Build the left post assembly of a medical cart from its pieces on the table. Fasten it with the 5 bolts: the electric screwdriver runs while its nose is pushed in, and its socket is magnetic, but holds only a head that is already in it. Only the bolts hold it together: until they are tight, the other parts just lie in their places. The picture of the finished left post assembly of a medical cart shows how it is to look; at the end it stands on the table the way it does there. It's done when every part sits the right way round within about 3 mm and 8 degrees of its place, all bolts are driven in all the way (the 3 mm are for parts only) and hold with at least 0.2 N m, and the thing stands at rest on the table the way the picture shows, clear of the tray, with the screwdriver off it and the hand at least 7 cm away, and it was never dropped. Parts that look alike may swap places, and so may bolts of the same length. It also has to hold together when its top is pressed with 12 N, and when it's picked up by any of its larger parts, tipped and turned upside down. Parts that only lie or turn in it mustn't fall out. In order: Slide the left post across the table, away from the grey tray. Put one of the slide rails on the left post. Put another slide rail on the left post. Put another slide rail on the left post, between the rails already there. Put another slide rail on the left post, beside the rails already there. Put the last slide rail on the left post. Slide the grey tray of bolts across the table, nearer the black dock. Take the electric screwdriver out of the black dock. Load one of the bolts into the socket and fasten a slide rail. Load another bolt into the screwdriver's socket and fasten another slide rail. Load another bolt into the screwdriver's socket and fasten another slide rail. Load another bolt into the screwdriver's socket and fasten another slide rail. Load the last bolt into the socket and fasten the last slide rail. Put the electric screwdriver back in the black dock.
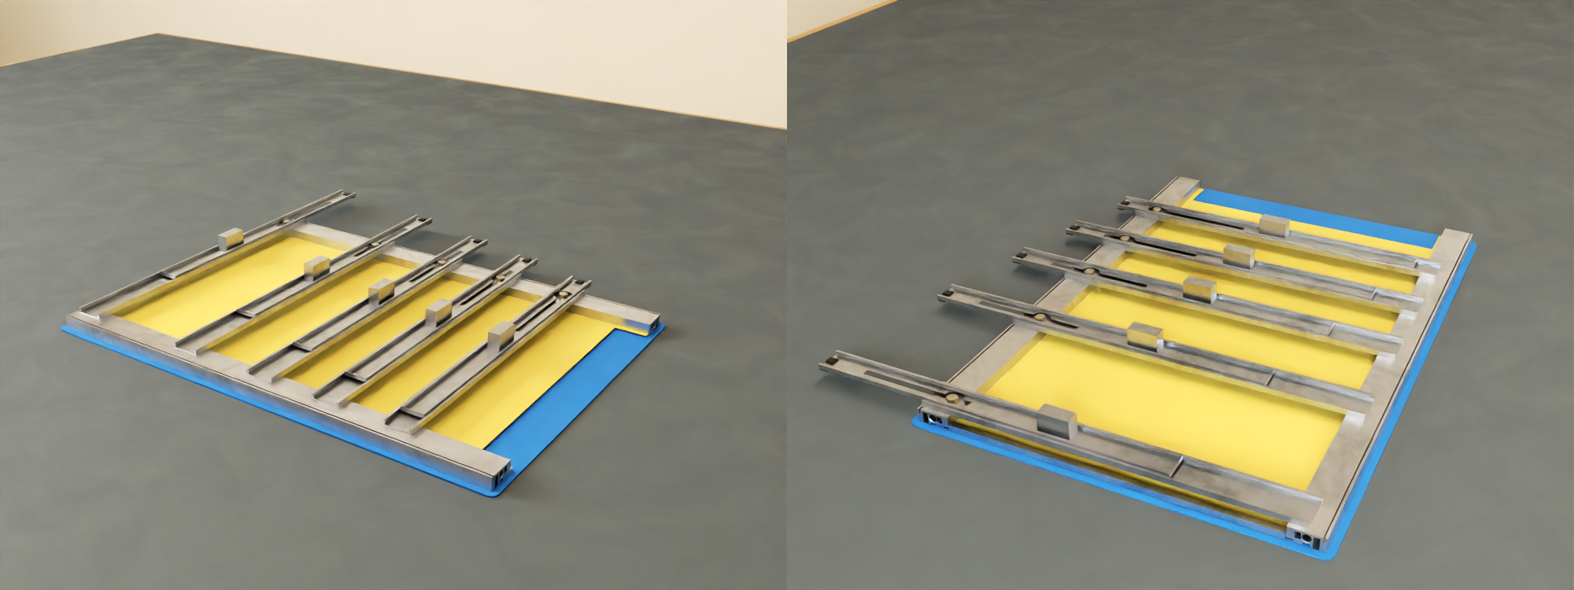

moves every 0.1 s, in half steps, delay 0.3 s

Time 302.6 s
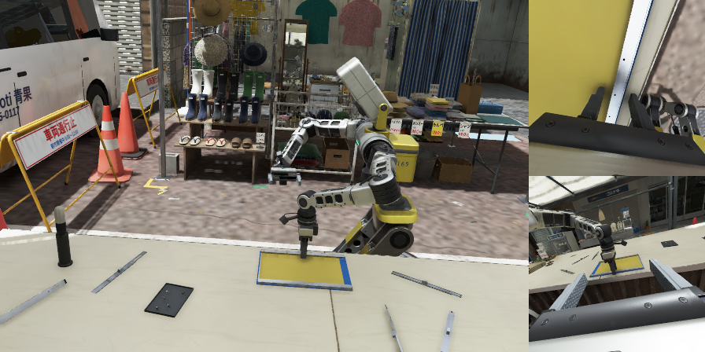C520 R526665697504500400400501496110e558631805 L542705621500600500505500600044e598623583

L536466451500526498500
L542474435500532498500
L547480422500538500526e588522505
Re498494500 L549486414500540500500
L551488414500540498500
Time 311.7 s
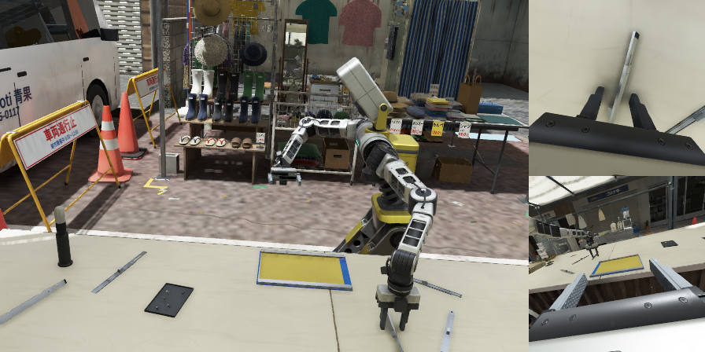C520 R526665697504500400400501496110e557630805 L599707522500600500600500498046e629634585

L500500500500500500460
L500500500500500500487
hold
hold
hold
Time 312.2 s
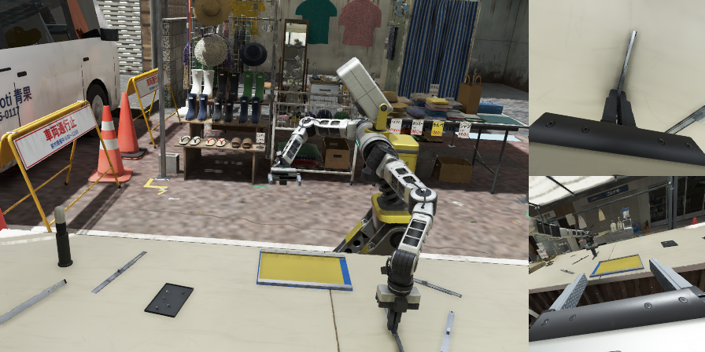C520 R526665697504500400400501496110e557630805 L599707522500600500600500498004e629634585

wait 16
R502500500500500500460 L500496500
R502500500500500500460 L500486502
R500500496500500498460 L496478510
R501502484500500498476 L487470522
R501504464 L475466535e530492507
R502506444 L460464553
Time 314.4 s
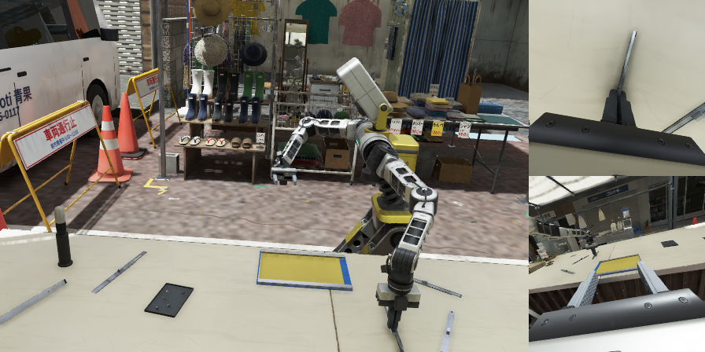C520 R527665696504500400400501496056e557630805 L599704523500600500600500498004e631632585

R501508426 L450466566500498500500
R501510410 L445470578e522494507
R501512408 L443476582502498500500
R505514416502502500500 L443480582
R506514434 L445482582502498500500e500500500
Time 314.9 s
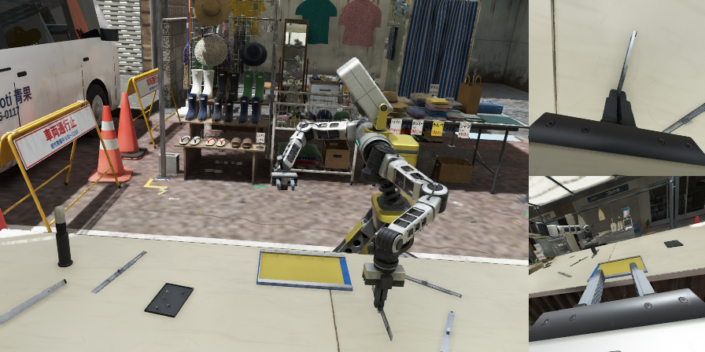C520 R527667677505499400400501495045e552635793 L586695541500600499600500499004e639630588

R504510454 L447482582
R499504474 L445482582
R498502490 L443482584502498500500e478498491
L441480584
L441478584
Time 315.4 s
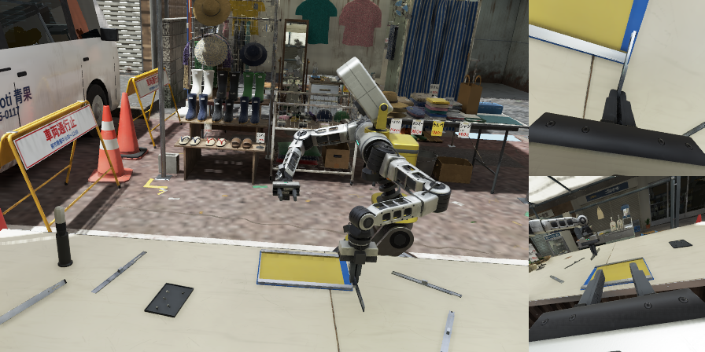C520 R528669663504500400400501496045e550641780 L573690561500600500600500500004e639629587

L443480582500498500500
L443478580e452498488
L445476578
L445476574502498500500
L445478576
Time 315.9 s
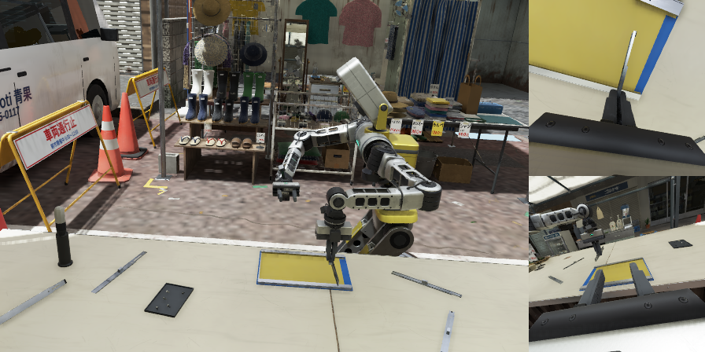C520 R528669663504500400400501496045e550641780 L557684583501600500600499502004e628627584

L443478580e428490493
L443480582500498502500
L443480580
R500498496 L447480574
R500500490 L454480564
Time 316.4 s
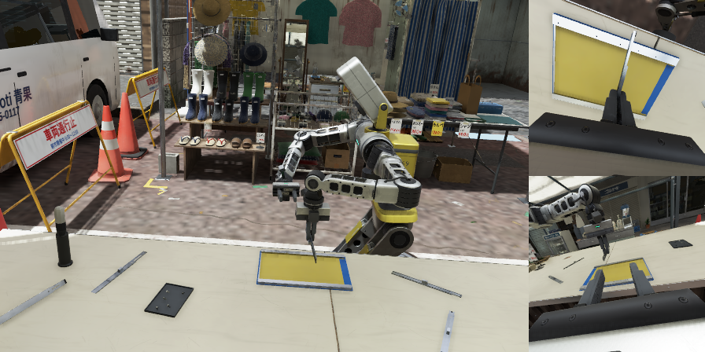C520 R528670663504500400400501496045e550641780 L540678607500600500600500504004e610624582

R501502478 L462482553500498500500
R501502464e495502466 L473488539
R500500450 L483494523
R500500438 L494496510
R502500436
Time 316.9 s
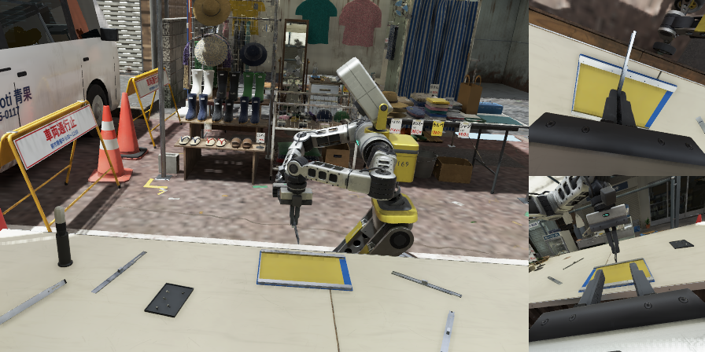C520 R528670659504500400400502496045e550642775 L530674621501600500600499505004e592619585

R502500444
R501498458
R503500472
R503500484
R500500492
